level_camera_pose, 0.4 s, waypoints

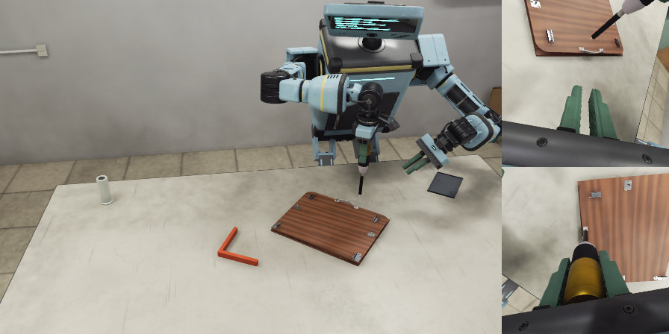R 345 768 1310, 1 100 0, -43 0 -90, 35. L 509 848 1353, -77 63 -6, -42 -43 80, 11. Base. Camera 995, -2 52 85, 100 3 0
R586692578501600500457500410035 L627712588423563494458457580011 B500500500

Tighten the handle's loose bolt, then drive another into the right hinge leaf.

R586698578501600500458501409025 L642718601446584496426454549012
